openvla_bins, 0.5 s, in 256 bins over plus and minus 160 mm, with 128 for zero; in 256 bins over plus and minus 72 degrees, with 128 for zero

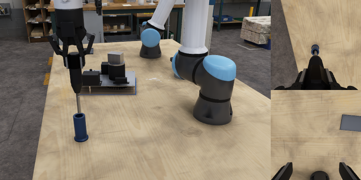R -218 -466 1527, 2 90 43, -24 -41 88, 85. L -181 -89 757, 0 91 42, 100 -3 5, 34. Camera 510, 0 -91 -41

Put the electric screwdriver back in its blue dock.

128 128 128 128 128 128 255 127 152 138 128 128 128 72
